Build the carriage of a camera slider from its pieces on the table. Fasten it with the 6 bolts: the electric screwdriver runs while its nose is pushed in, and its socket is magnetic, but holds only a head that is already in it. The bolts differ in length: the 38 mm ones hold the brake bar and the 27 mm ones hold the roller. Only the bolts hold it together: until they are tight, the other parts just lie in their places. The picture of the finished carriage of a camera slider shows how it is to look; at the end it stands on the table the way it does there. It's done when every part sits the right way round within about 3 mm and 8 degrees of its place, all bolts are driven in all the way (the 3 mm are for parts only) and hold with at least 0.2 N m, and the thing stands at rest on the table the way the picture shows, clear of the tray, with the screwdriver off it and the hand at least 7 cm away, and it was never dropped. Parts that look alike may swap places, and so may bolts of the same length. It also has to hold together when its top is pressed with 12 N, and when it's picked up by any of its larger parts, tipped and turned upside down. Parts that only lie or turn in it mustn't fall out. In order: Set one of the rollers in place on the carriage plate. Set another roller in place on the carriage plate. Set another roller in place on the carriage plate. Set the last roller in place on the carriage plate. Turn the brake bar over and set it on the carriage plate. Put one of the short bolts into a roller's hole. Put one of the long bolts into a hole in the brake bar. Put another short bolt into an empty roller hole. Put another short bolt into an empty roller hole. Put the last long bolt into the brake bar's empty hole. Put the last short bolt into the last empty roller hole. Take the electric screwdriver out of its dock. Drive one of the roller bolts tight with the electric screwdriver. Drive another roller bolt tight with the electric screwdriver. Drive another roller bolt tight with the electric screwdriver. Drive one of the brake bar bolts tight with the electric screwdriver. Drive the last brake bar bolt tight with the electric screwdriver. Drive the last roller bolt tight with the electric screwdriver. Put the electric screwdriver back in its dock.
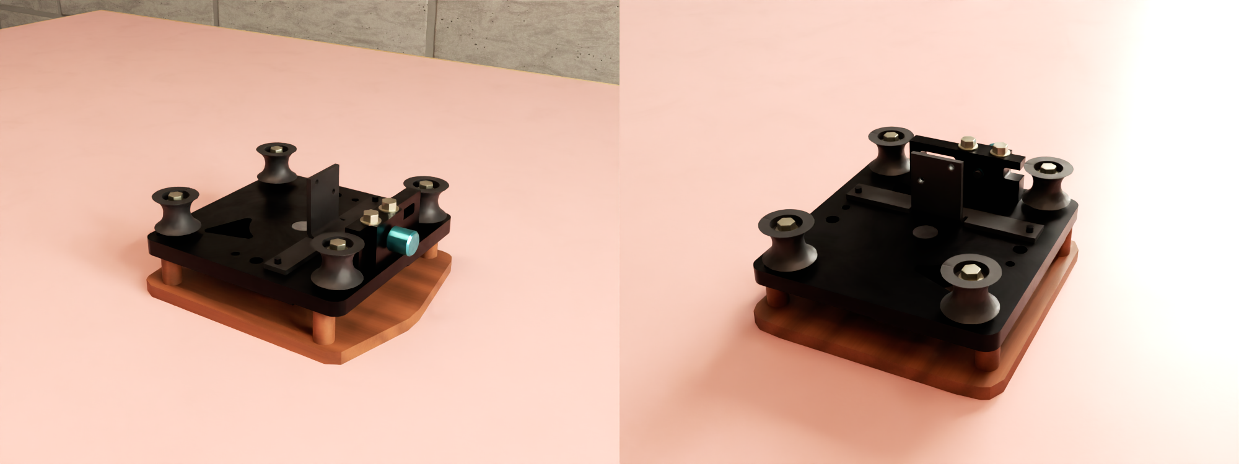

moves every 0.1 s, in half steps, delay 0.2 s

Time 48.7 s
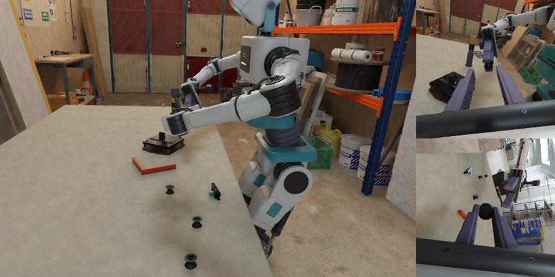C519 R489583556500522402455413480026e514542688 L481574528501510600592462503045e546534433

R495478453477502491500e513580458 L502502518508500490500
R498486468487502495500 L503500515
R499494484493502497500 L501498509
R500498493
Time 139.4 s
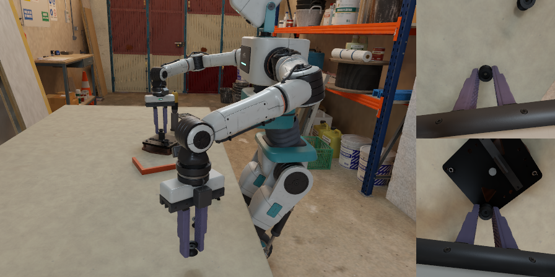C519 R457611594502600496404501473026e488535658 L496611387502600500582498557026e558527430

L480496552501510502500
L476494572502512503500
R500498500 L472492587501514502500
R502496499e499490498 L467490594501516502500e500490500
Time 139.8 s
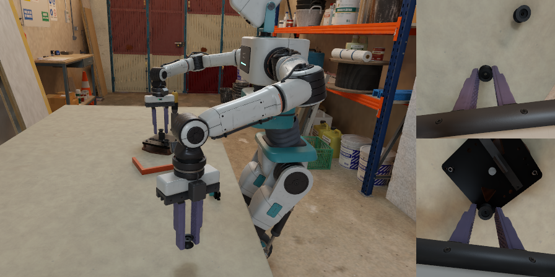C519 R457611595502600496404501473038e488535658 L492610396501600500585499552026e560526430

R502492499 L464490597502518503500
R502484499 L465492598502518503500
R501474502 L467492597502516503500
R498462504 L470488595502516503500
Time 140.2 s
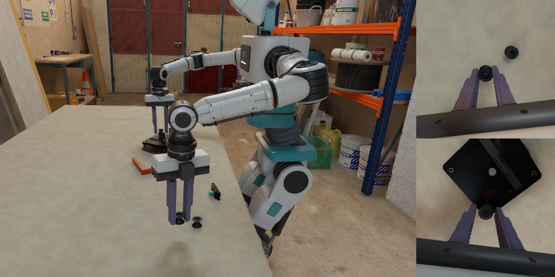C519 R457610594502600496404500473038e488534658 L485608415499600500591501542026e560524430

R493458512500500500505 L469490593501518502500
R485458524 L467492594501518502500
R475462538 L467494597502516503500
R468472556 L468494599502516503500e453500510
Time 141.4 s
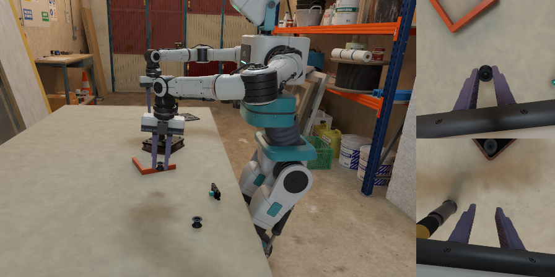C519 R445594627501600497404500472040e496527673 L462603481492600503600508504026e531528438

R510496594503500501500 L471496597501516504500
R511490591 L470492595501518504500
R522488589 L467490594501518504500
R535490587501500502500 L463486595499516506500
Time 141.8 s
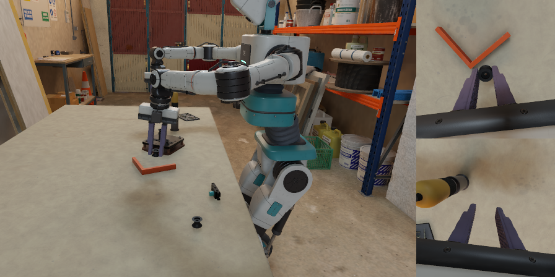C519 R447592651499600498404499472040e508524686 L454600506491599504599509489026e513529451

R544494584 L461486596499516506500e442490571
R548494574 L460486594501516504500
R543494560502500499500 L460488594501518504500
R534494547 L462490598499518506500
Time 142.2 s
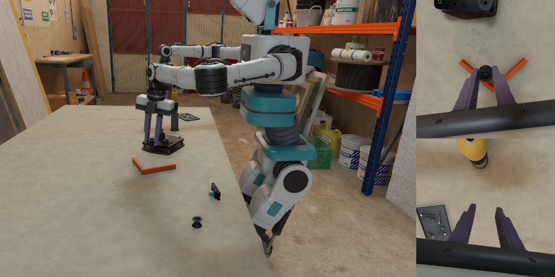C519 R454590668498600498404498472040e518524693 L447597526489599505597512478026e503528463

R524496532 L467496597499516506500
R514498517 L471502589501514504500
R507498507 L477508573501512504500
L484516554501510504500
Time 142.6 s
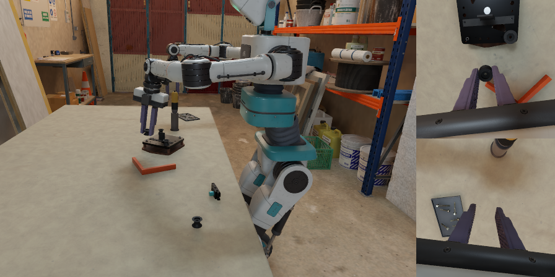C519 R462589679498600499404498472040e528523699 L438595550487599506592514464026e492528487

L487520535499508503500
L493520519
L498518508
L498512501
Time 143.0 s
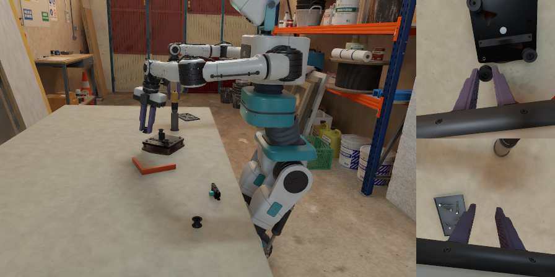C519 R463588679499600499404499472040e528523699 L435599562486599506589516457026e490530496

L499508498
hold
hold
R500500500501500502500
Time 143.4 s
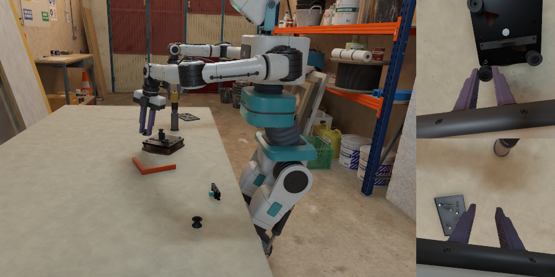C519 R463588679499600499404499472040e528523699 L435601562485599506589516458026e490531496

hold
hold
hold
hold
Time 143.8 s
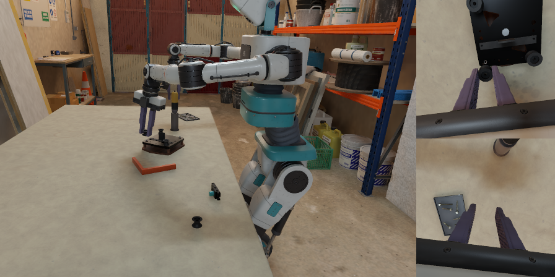C519 R463588679498600499404498472040e528523699 L435601562485599506589516458026e490531496

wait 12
L501504502
L503510508499500503500
L503518512
L506520513
L504520509501500502500
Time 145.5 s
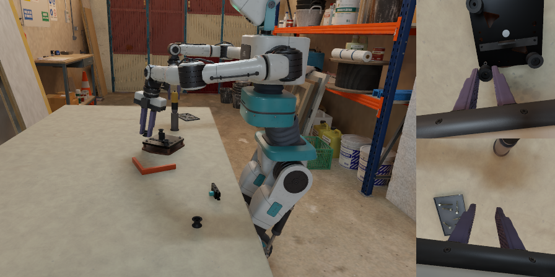C519 R463588679498600499404498472040e528523699 L435603563484599506589517458026e490531496

L501516504
L501512502
L501508502
L500508500
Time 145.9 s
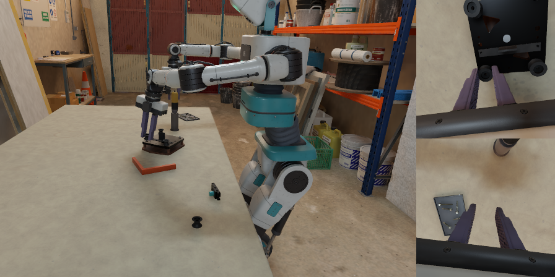C519 R463588679498600499404498472040e528523699 L436607565483598506589518458026e490533498

L498506501
L498504501
L496506501
hold
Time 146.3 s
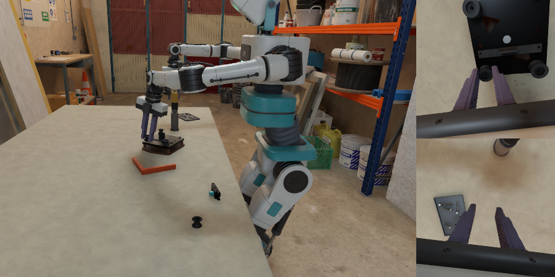C519 R463588679498600499404498472040e528523699 L436608565483598506589518458026e491534498

L493506500
L493506500
L492506503
hold
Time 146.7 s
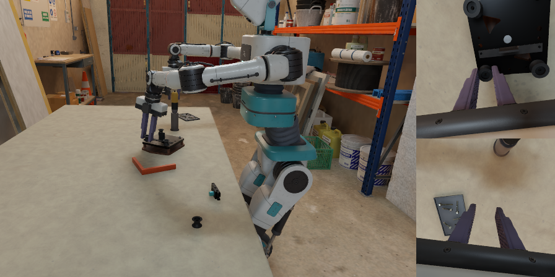C519 R463588679498600499404498472040e529523699 L435608565484598507589517457026e491534499

L496508505
hold
L496508505500500500500
L496508505501500497500
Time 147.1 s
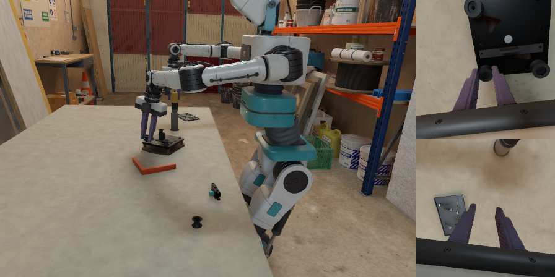C519 R463588679498600500404498472040e528523699 L435608565484599506589517458026e490534499

L495510503499500496500
L495510503497500492500
L497510502495500489500
L497512502494500487500
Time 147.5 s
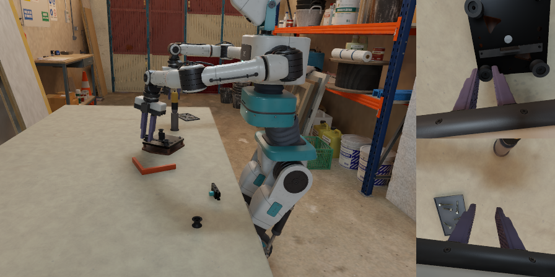C519 R463588679498600500404498472040e528523699 L435608565489599504590512457026e490534503

L498512501495500489500
L499514503496500491500
L501514502496500493500
hold
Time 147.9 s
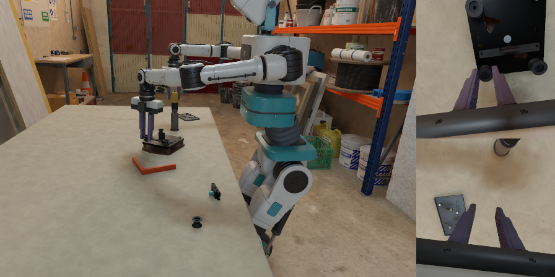C519 R463588679498600500404498472040e528523699 L435608565498600500590501457026e490534511

hold
hold
hold
hold
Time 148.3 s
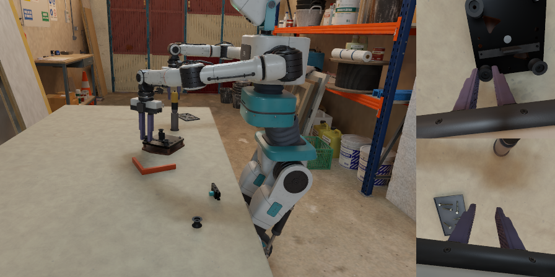C519 R463588679498600499404498472040e528523699 L435609565499600499590500457026e490534512

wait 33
L500506500500500500515
L500504500500500500512
L500502500
hold
hold
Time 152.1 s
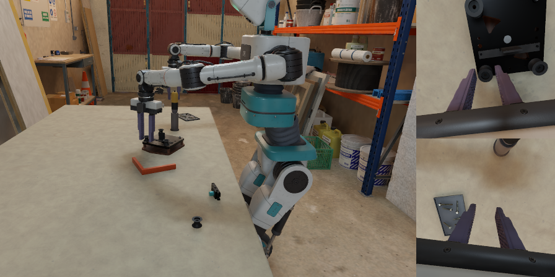C519 R463588679498600499404498472040e528523699 L435610565499600499590500457039e490534512

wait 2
L498498501
L498494501
L500484500
L503476498
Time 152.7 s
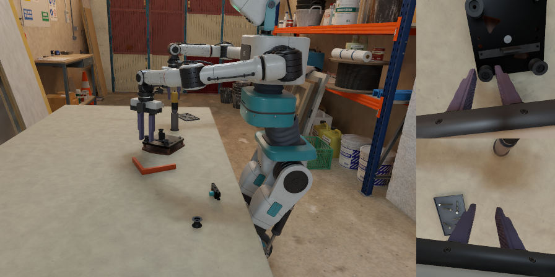C519 R463588679498600499404498472040e528523699 L435609566499600499590500457038e490534512

L504466495
L506462491500502500512
L510462479
L513468462502502499500
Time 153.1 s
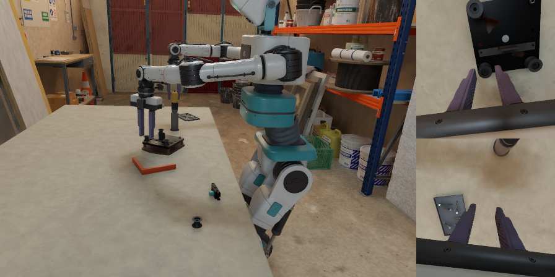C519 R463588679498600499404498472040e528523699 L435604565499600499590500457038e490531510

L520480443502502499500
L527494429499504498500
L532502418499504498500
L535506409499504498500
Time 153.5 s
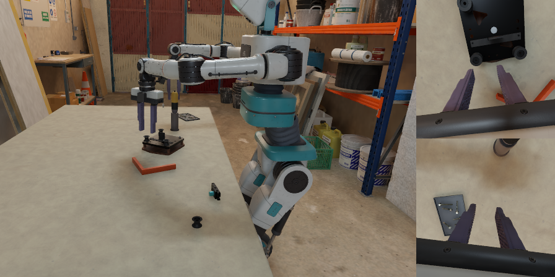C519 R463588679498600499404498472040e528523699 L439597555498600499589501455050e490528494

L537508405499506498500
L538510407501506497500
L540512406501504497500
L542514404499504498500
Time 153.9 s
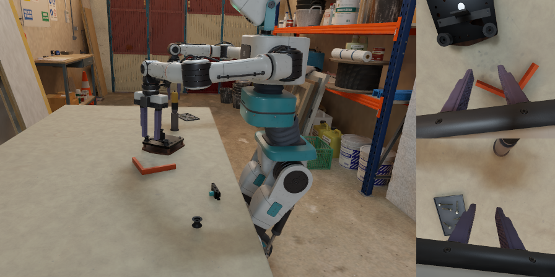C519 R463588679498600499404498472040e529523699 L446598535498600499588501452050e497528472

L542514404499504498500
L543514406498504497500
L541512410498506497500
L537510412499506498500
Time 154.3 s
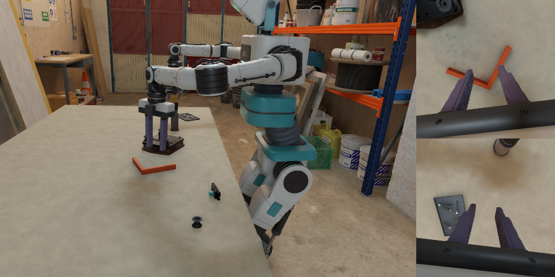C519 R463588679498600499404498472040e529523699 L455601514498600499586501449050e510529454

L538508409499504498500
L538508407499504498500
L537508408499504498500
L536510411499504498500
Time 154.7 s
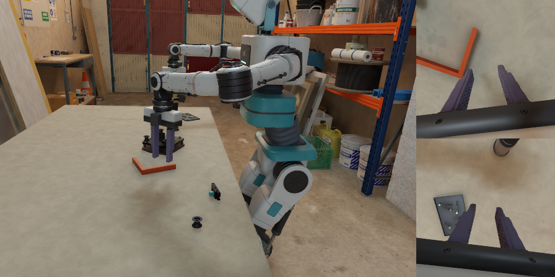C519 R463588679498600499404498472040e529523699 L462603496499600499584500446050e521528444

L536510413499506498500
L535508412500506500500
L536506411500504500500
L538506409499504498500
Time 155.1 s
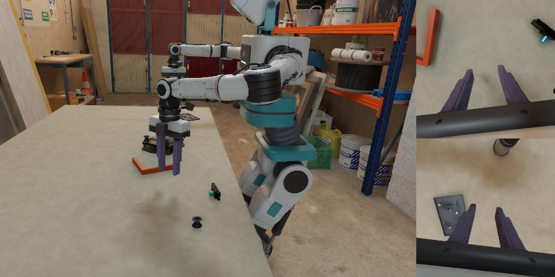C519 R463588679498600499404498472040e529523699 L471605473500600499581499442050e541527434

L538508407499504498500
L540510406499504498500
L539510408500504500500
L536508413500504500500
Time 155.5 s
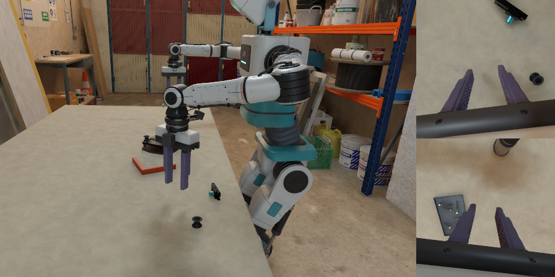C519 R463588679498600499404498472040e529523699 L480607453500600499579499439050e556525430

L531506417499504498500
L528506423499504498500
L522504437500504500500
L516504453
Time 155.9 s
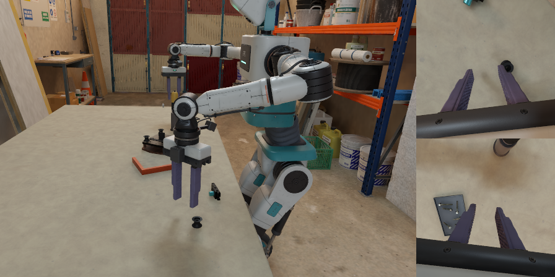C519 R463588679498600499404498472040e529523699 L487608436500600499578499437050e563524429

L511502473
L507498486497500499500
hold
hold
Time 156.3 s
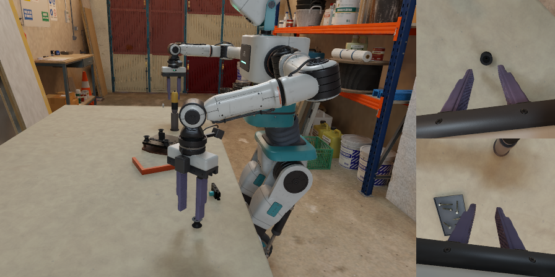C519 R463588679498600499404498472040e529523699 L491609425500600499576499436050e567523429

hold
hold
hold
hold
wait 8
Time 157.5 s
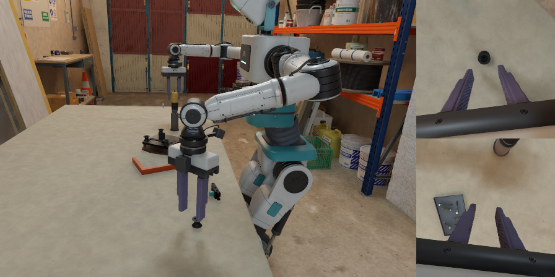C519 R463588679498600499404498472040e528523699 L491609424501600498576498435050e567523429

hold
L504504502
L507508507
L512516514
L514524517
L514532517
L511534512
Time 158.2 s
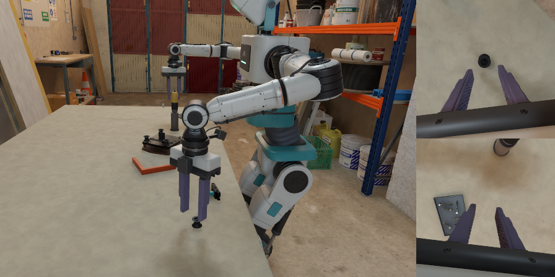C519 R463588679498600499404498472040e528523699 L492611426501600498576498435050e568523429

L504530507
L501522502
L499512498
L499506498
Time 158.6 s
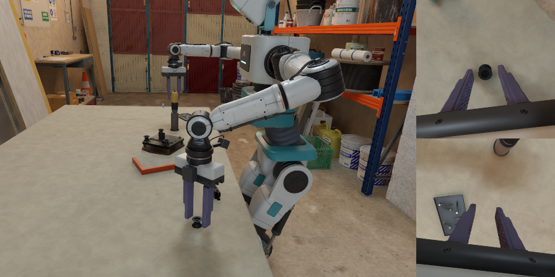C519 R463588679498600499404498472040e528523699 L495618429501600498576498436050e568523429

hold
hold
L500500500500500500460
L500500500500500500460
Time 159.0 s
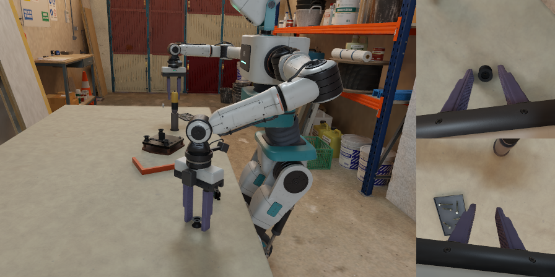C519 R463588679498600499404498472040e528523699 L494620428501600498576498435050e567523429

L500500500500500500460
hold
L500500500500500500460
L500500500500500500490
L500500500500500500490
L500500500500500500490
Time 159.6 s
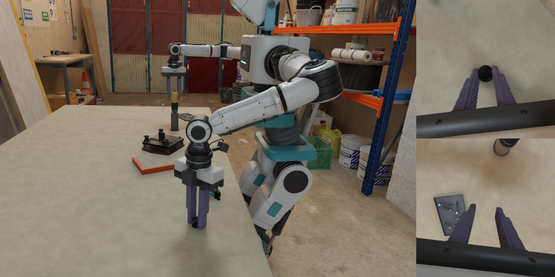C519 R463588679498600499404498472040e528523699 L494620428501600498576498435026e567523429

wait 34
L500496500
L500490500
L501482502
L499476510
L492470524
L489470541501500502500
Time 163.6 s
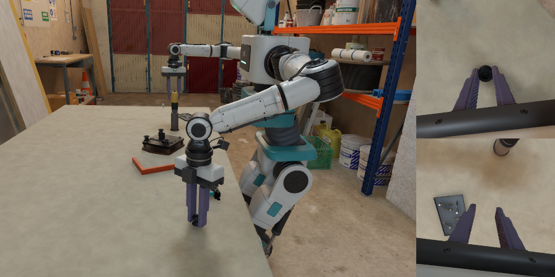C519 R463588679498600499404498472040e528523699 L494617429501600498576498436026e568523429

L487474559
L488478575503500501500
L485482589504500502500
L484486598
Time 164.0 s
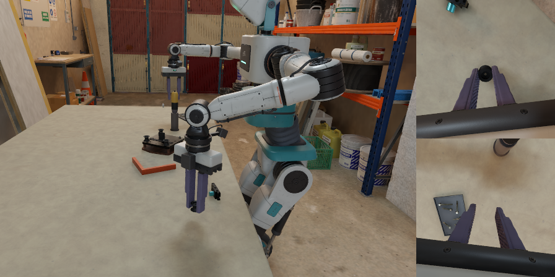C519 R463588679498600499404498472040e528523699 L493611437500600498576499435026e568522429

L482490599503500501500
L481494600504500502500
L479494601
L479490601502500503500
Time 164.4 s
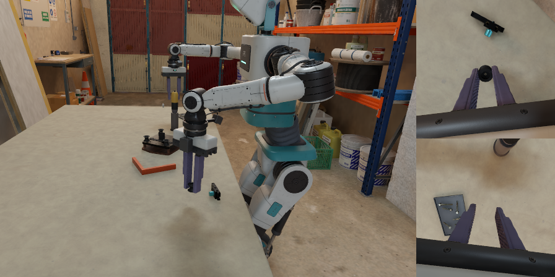C519 R463588679498600500404498472040e528523699 L489607458498600500577501436026e562524429

L479490598502500503500e438510513
Re500500500 L484490598504500502500
L482490599505500504500e430514521
L481488600
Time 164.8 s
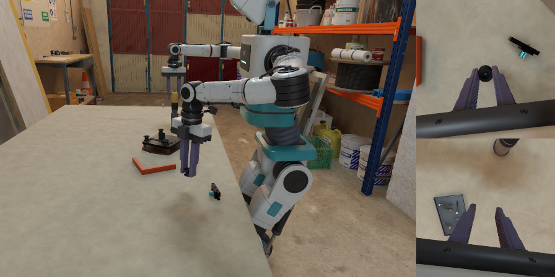C519 R463588679498600500404498472040e528522699 L484605484496600502577504436026e545529433

L481486600502500503500
L482492602
L481492600504500502500
L479490601504500502500
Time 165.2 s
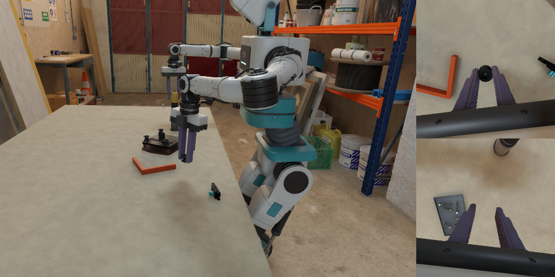C519 R463588679498600500404498472040e528524699 L481603503494600503577507436026e531532438

L482492599503500505500
L484492598
L483492596502500503500
L481492597504500502500
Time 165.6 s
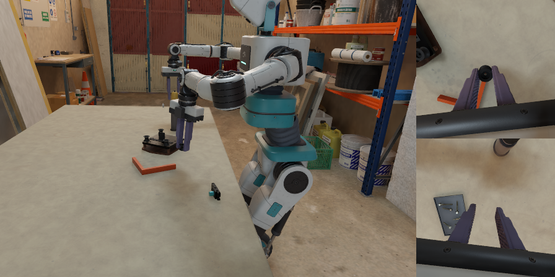C519 R463588679498600500404498472040e528524699 L477601526492600505577509436026e514535452

L484490598505500504500e449498578
L485488599
L481490597502500503500
L479492594502500503500
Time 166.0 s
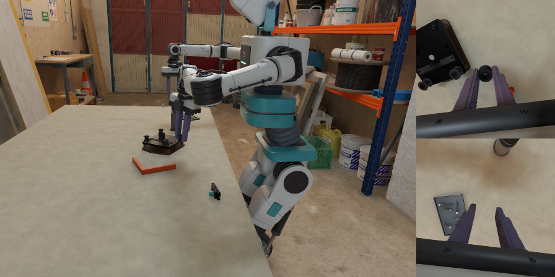C519 R463588679498600500404498472040e528523699 L473599550490599507576512437026e498536474

L480494588505500504500
L485498578
L491508559502500503500
L494516538
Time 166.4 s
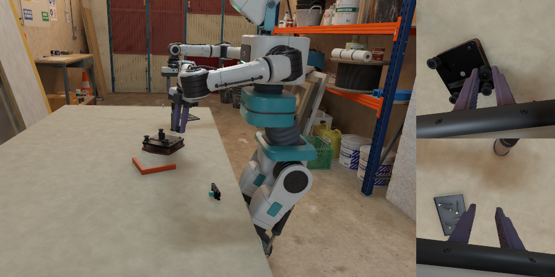C519 R463588679498600500404498472040e528523699 L470597569488599508576514437026e493536488

L497518521
L497516509
L499512503
L500506500
